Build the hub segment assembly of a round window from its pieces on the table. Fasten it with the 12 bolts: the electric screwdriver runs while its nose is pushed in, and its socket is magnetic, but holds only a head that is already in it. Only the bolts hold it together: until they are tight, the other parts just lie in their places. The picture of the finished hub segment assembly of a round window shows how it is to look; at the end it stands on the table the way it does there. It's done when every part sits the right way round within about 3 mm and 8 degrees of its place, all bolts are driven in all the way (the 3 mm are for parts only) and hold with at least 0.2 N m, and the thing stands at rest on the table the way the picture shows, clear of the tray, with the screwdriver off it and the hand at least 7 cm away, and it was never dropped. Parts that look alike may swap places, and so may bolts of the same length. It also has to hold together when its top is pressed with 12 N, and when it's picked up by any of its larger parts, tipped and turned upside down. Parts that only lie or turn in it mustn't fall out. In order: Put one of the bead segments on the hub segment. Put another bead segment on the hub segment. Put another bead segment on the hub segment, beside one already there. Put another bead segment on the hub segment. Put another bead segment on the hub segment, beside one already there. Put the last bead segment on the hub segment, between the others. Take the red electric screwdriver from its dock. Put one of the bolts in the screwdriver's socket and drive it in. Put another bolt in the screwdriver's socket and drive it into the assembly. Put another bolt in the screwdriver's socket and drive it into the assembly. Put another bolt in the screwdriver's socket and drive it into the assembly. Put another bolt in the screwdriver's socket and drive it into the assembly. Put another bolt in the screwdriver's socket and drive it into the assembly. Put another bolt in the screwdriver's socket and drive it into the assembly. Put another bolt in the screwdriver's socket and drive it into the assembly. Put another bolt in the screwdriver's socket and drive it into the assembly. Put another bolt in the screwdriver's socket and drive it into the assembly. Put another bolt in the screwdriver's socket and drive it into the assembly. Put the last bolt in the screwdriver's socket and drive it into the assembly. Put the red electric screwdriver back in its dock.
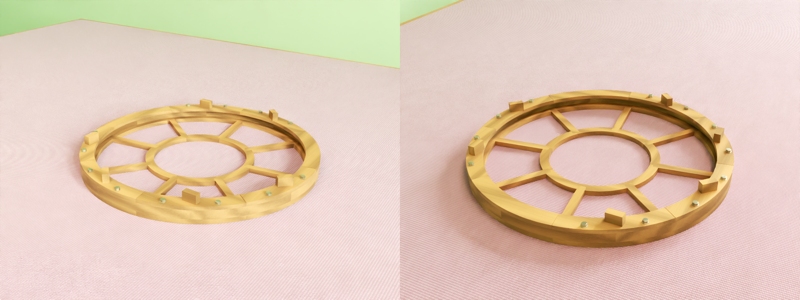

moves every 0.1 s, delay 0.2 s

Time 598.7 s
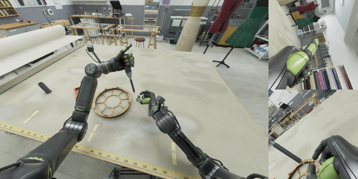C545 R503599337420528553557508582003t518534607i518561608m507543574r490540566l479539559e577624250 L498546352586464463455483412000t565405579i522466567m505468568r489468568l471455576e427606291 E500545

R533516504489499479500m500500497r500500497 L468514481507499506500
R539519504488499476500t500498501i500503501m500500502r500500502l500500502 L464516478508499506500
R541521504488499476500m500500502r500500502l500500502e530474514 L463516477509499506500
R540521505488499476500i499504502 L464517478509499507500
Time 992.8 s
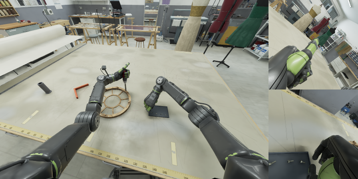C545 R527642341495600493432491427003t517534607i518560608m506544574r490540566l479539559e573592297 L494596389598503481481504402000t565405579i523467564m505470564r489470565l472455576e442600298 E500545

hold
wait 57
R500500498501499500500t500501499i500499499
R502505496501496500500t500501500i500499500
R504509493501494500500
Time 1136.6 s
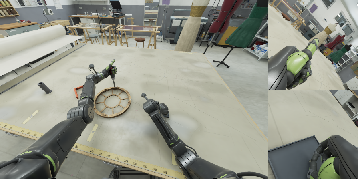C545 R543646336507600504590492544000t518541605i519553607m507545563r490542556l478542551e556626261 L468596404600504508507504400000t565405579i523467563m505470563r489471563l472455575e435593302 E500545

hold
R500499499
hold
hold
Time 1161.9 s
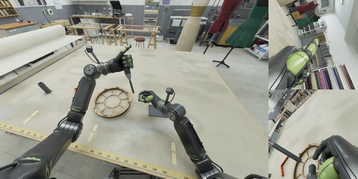C545 R503600337405521522527524593003t518534606i518561608m507543574r490540566l478539560e573626248 L498547351586466462455484412000t565405579i523467563m505470562r489471563l471455575e422605290 E500545

R511503497499502493500t500503499i501497499m500500499r500500499l501501499 L493500507502497502500
R521507495499503486500t500505498i501495498m500500497r500500497l501500497e517494501 L487502516503494503500
R529511493498504479500t500507497i501494497l501500497 L479506525505491504500
R534515493497506474500t500499501i500501501m500500501r500500501l500500501 L473510530506489505500
R537517493496506472500i499503502l500500502 L470512531506488506500
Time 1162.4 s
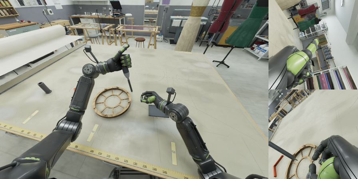C545 R508602336408532524532522592000t518536605i519558607m507543573r490540565l479539559e577625248 L495548355588468466460485410000t565405579i523467563m505470562r489471563l471455575e421605291 E500545

R537518492495506472500 L469512530506487507500
R539518492493506472500 L469511531505487507500
R539519493492507472500e518486513 L470510533505487507500
R536522495491506473500 L470511533505487507500
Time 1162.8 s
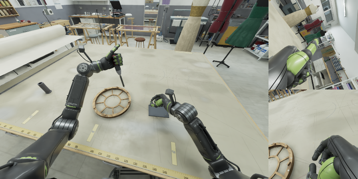C545 R525611333431567528547512587001t518535606i518559608m507543574r490540566l479539559e587620249 L483554369596479480477491403000t565405579i523467563m505470562r489471563l471455575e417602291 E500545

R531524496491506475500 L472515531504488508500
R526522496492505480500 L475516527503489507500
R521519495494503485500 L478517523503490506500
R518520495495502488500 L483517518502492505500
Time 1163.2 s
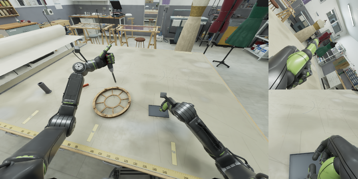C545 R543623331469593522559501581001t518535606i518559608m507543574r490540566l479539560e593615254 L468562387600491499498497400000t565405579i523467563m505470562r489471563l471455575e415598294 E500545

R517522496495503488500 L486518515502493504500
R516522497495503488500 L488520513501494504500
R516521498494503488500 L489521513501494504500
R517521498494503488500e502497504 L488520513501494504500
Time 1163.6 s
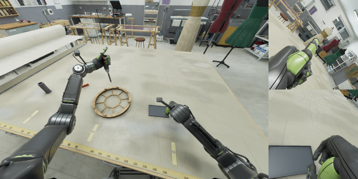C545 R551631329486598515562497579001t518535606i518559608m507543574r490540566l479539560e595614253 L461570395600496509509501400000t565405579i523467563m505470562r489471563l471455575e415598294 E500545

R515519498495502490500 L488521512501494504500
R509511498497501494500 L490521509501495504500
L493521505501497503500
L497521502500498502500
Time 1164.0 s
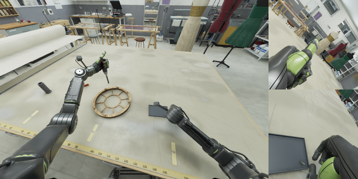C545 R559642328504600506564492576001t518535606i518559608m507543574r490540566l479539560e595614254 L456582402598502518518504402000t565405579i523467563m505470562r489471563l471455575e418598295 E500545

L500520499
L500511499
hold
hold
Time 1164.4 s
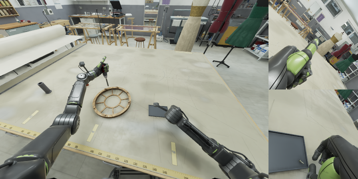C545 R559642328505600506564492576001t518535606i518559608m507543574r490540566l479539560e595614254 L454590404598503521521504402000t565405579i523467563m505470562r489471563l471455575e419599295 E500545

L500498498
hold
hold
hold
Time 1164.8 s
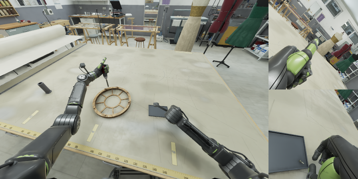C545 R559642328505600506564492576001t518535606i518559608m507543574r490540566l479539560e595614254 L454592404598503521521504402000t565405579i523467563m505470562r489471563l471455575e420600295 E500545

hold
hold
hold
hold
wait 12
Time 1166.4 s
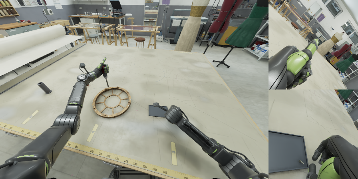C545 R559642328505600506564492576001t518535606i518559608m507543574r490540566l479539560e595614254 L454591404598503521521504402000t565405579i523467563m505470562r489471563l471455575e420600295 E500545

hold
hold
hold
hold
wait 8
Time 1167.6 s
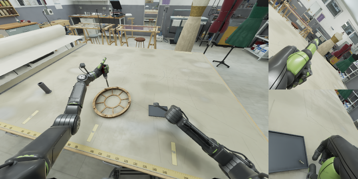C545 R559642328505600506564492576001t518535606i518559608m507543574r490540566l479539560e595614254 L454591404598503521521504402000t565405579i523467563m505470562r489471563l471455575e420600295 E500545

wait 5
L500500499
L500502500
L500502499
L500501499
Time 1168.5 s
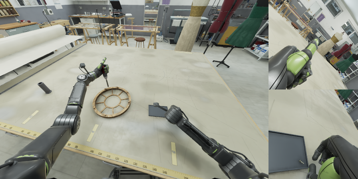C545 R559642328505600506564492576001t518535606i518559608m507543574r490540566l479539560e595614254 L454592404598503521521504402000t565405579i523467563m505470562r489471563l471455575e420600295 E500545

hold
L500499500
L499499500
L499499500
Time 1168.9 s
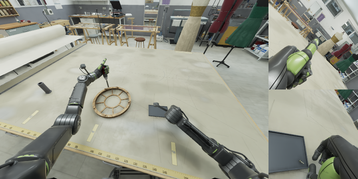C545 R559642328505600506564492576001t518535606i518559608m507543574r490540566l479539560e595614254 L454593404598503521521504402000t565405579i523467563m505470562r489471563l471455575e420600295 E500545

L500499499
L501500498
L500501498
L500500499
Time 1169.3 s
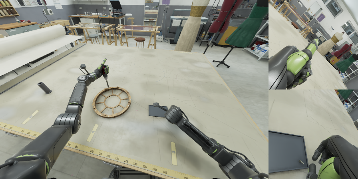C545 R559642328505600506564492576001t518535606i518559608m507543574r490540566l479539560e595614254 L454594404598503521521504402000t565405579i523467563m505470562r489471563l471455575e421599295 E500545

L500500499
hold
hold
hold
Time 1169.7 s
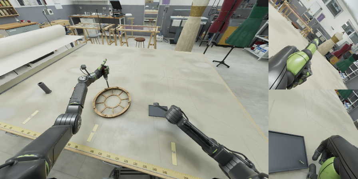C545 R559642328505600506564492576001t518535606i518559608m507543574r490540566l479539560e595614254 L454595404598503521521504402000t565405579i523467563m505470562r489471563l471455575e421599295 E500545

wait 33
L500499499
L500502499
L500504498
L500506498
L500506499
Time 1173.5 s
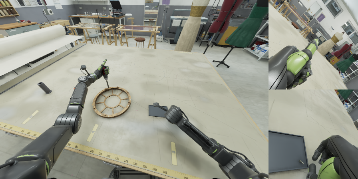C545 R559642328505600506564492576001t518535606i518559608m507543574r490540566l479539560e595614254 L454595404598503521521504402000t565405579i523467563m505470562r489471563l472456575e421599295 E500545

L500505499
L500506499
hold
L499506499
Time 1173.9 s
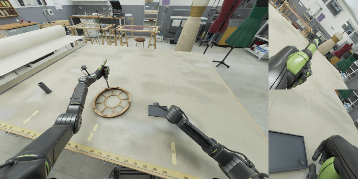C545 R559642328505600506564492576001t518535606i518559608m507543574r490540566l479539560e595614255 L454596405598504521521505402000t565405579i523467563m505470562r489471563l472456575e421599296 E500545

hold
L499506498
hold
L499506498
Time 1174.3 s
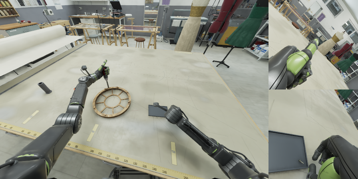C545 R559642328505600506564492576001t518535606i518559608m507543574r490540566l479539560e595614255 L454596405598504521521504402000t565405579i523467563m505470562r489471563l472456575e421599296 E500545

hold
L499507499
hold
hold
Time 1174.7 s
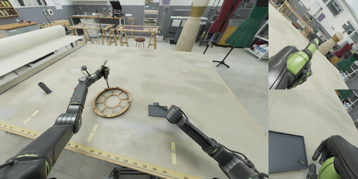C545 R559642328505600506564492576001t518535606i518559608m507543574r490540566l479539560e595614255 L454597405598504521521504402000t565405579i523467563m505470562r489471563l472456575e421599296 E500545

hold
L499507498
hold
hold
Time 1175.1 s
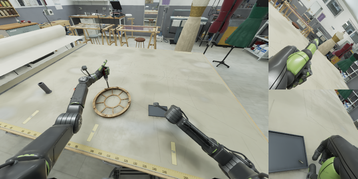C545 R559642328505600506564492576001t518535606i518559608m507543574r490540566l479539560e595614255 L454597405598505521521504402000t565405579i523467563m505470562r489471563l472456575e421599296 E500545

hold
hold
L499507498
hold
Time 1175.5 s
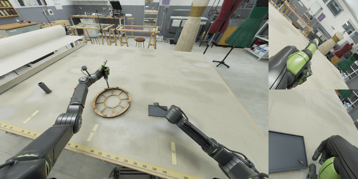C545 R559642328505600506564492576001t518535606i518559608m507543574r490540566l479539560e595614255 L454597405598505521521504402000t565405579i523467563m505470562r489471563l472456575e421599296 E500545

hold
hold
L499507498
hold
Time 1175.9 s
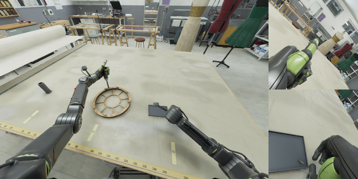C545 R559642329505600506564492576001t518535606i518559608m507543574r490540566l479539560e595614255 L454597405598505521521504402000t565405579i523467563m505470562r489471563l472456575e421599296 E500545

hold
L499507498
hold
hold
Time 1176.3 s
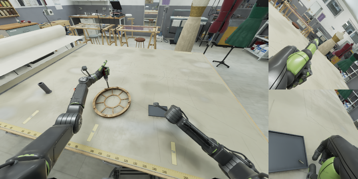C545 R559642328505600506564492576001t518535606i518559608m507543574r490540566l479539560e595614255 L454597405598505521521504402000t565405579i523467563m505470562r489471563l472456575e421599296 E500545

L499507498
hold
hold
L500507498
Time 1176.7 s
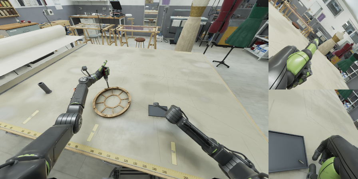C545 R559642328505600506564492576001t518535606i518559608m507543574r490540566l479539560e595614255 L454597405598505521521504402000t565405579i523467563m505470562r489471563l472455575e421599296 E500545

hold
L499507498
L499507498
hold
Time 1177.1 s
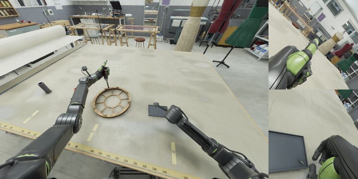C545 R559642328505600506564492576001t518535606i518559608m507543574r490540566l479539560e595614255 L454598405598505521521504402000t565405579i523467563m505470562r489471563l472455575e421599296 E500545

hold
hold
L499508498
hold
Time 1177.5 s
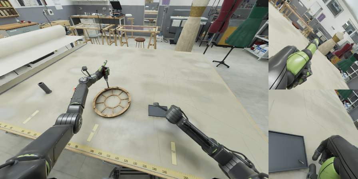C545 R559642329505600506564492576001t518535606i518559608m507543574r490540566l479539560e595614255 L454598405598505521521505402000t565405579i523467563m505470562r489471563l472455575e421599296 E500545

hold
hold
hold
hold
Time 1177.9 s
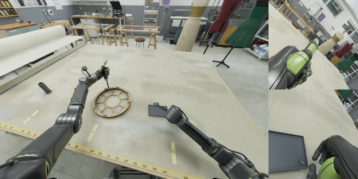C545 R559642329505600506564492576001t518535606i518559608m507543574r490540566l479539560e595614255 L454598405598505521521505402000t565405579i523467563m505470562r489471563l472455575e421599296 E500545

Le529503505
hold
hold
hold
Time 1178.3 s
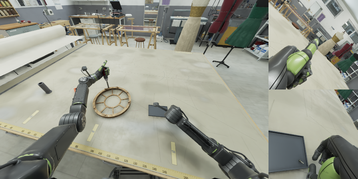C545 R559642329505600506564492576001t518535606i518559608m507543574r490540566l479539560e595614255 L454598405598504521521505402000t565405579i523467563m505470562r489471563l472455575e425600297 E500545

hold
hold
hold
hold
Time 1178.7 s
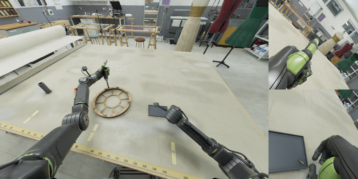C545 R559642329505600506564492576001t518535606i518559608m507543574r490540566l479539560e595614255 L454598405598505521521505402000t565405579i523467563m505470562r489471563l472455575e428600298 E500545

hold
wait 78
Rt500501500i500499500 L499507498
R498501502497499503500t500503499i501497499r500500499l500500499 L499506498
R496504504493498506500t500506497i501495497m500500497r500500497l500500498 L499504498
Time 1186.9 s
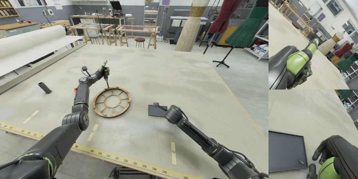C545 R559642329505600506564492576001t518535606i518559608m507543574r490540566l479539560e595614255 L454598405598505521521505402000t565405579i523467563m505470562r489471563l472455575e428600298 E500545

R496507505491497507500t500507497i501494497l501500497 L499503498
R496509504492497507500m500500497r500500497 L500502498
R497509502496498504500m500500497r500500497l501501497 L500500498
R499507499499499501500t501503499i501497499m500500497r500500497 L500500498
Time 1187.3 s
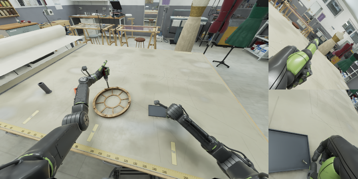C545 R558645330498600497562504578000t518540604i519554606m507543572r490540564l479539558e594614256 L454597405598505521521504402000t565405579i523467563m505470562r489471563l472455575e428600297 E500545

R500506498t500496502i500503502m500500502r500500502l500500503 L499501498
R500504499500501500500i499503502m499501504
R499502500500504500500m499500505
R499501501500507499500i499503502r500500502
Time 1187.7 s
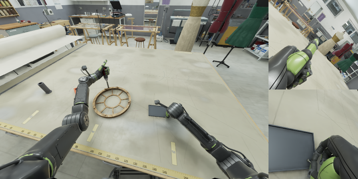C545 R557648330494600493560509579000t518541604i520554606m507543569r490540561l479540555e594614256 L454597405598504521521504402000t565405579i523467563m505470562r489471563l472455575e429600297 E500545

R499501501500508499500t500500501m500500502r500500502l500500501
R498501501501509499500i499503502
R497501503501513499500i499503502
R496501506501516499500i499503502
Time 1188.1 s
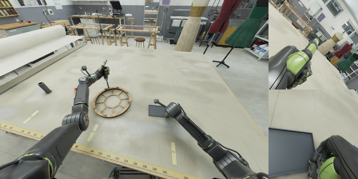C545 R557648331494600494567508574000t518538606i519555607m506543574r490540565l479539559e591615257 L454597405598504521521504402000t565405579i523467563m505470562r489471563l472455575e429600297 E500545

R496502507501517499500
R497502507500518498500
R497501507500518498500e480503516
R496501508501517499500e476505513
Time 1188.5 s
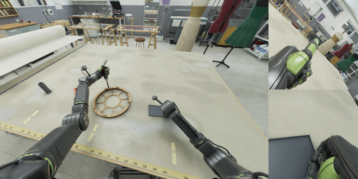C545 R555648334495600498584505555000t518538607i519556608m506543574r490540566l479539560e581619263 L454597405598504521521504402000t565405579i523467563m505470562r489471563l472455575e429600297 E500545

R496501509501517499500e452516501
R496501506500516498500e443517497 L500501498
R498499500499510499500e461509497
R500495498500504499500i500499500e478504497
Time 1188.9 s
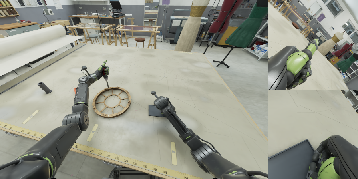C545 R554648337497600500594503534000t518538607i518557609m506544574r490540566l479539560e570622265 L454596405598504521521504402000t565405579i523467563m505470562r489471563l472455575e428600297 E500545

R502490499e482503498
R502487499501499499500t500496500i500502499e484502498
R502488496501491497500
R503491493502484494500
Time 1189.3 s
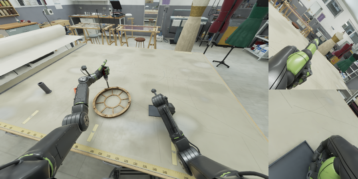C545 R554646337498600500597502525000t518538607i518557609m506544574r490540566l479539560e557625264 L454596404598504521521504402000t565405579i523467563m505470562r489471563l472455575e429600297 E500545

R504494492503484494500
R504496494503488495500
R502498496501493497500
hold
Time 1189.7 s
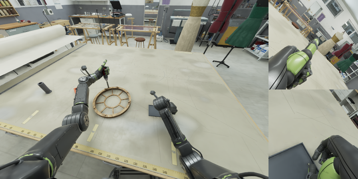C545 R556642335505600503590494543002t518534607i518560608m506544574r490540566l479539560e561626259 L454596404598504521521504402000t565405579i523467563m505470562r489471563l472455575e429600297 E500545

hold
hold
hold
hold
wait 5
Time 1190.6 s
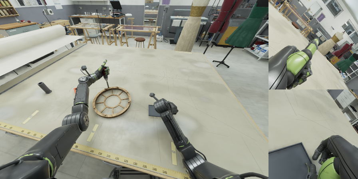C545 R556642335507600504587492548003t518534607i518560608m506544574r490540566l479539560e563626257 L454596404598504521521504402000t565405579i523467563m505470562r489471563l472455575e429600297 E500545

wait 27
R500499497
R498497490
R497495484
R498494481
R499494480
R498494481
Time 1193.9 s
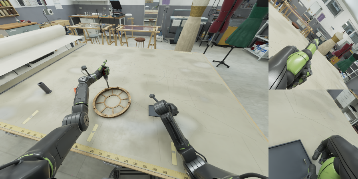C545 R555641331507600504587492548003t518534607i518560608m506544574r490540566l479539560e563627255 L454596404598504521521504402000t565405579i523467563m505470562r489471563l472455575e429600297 E500545

R498495484e495504488
R500497490
hold
hold
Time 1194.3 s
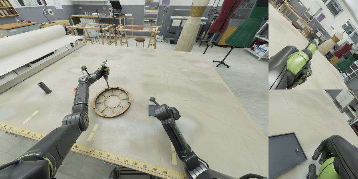C545 R554639323507600504587492548003t518534607i518560608m506544574r490540566l479539560e563629249 L454596404598504521521504402000t565405579i523467563m505470562r489471563l472455575e429600297 E500545

hold
hold
hold
hold
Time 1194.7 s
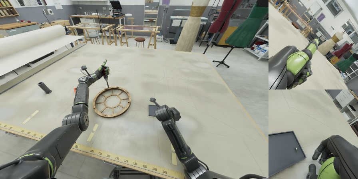C545 R555639322507600504587492548003t518534607i518560608m506544574r490540566l479539560e562629249 L454596404598504521521504402000t565405579i523467563m505470562r489471563l472455575e429600297 E500545

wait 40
Rt500501500i500499500
R500498500500496500500
R500497501500490500500
R500496502500482501500
R500495504500474501500
R501494504500470501500
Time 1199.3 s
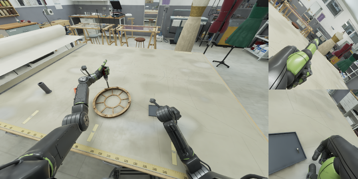C545 R554638323506600505579492561001t518535607i518559608m506544574r490540566l479539560e567628247 L454596404598504521521504402000t565405579i523467563m505470562r489471563l472455575e429600297 E500545

R501494504500469501500
R501495505500469500500
R501496506500469500500e537485495
R501497506499469501500
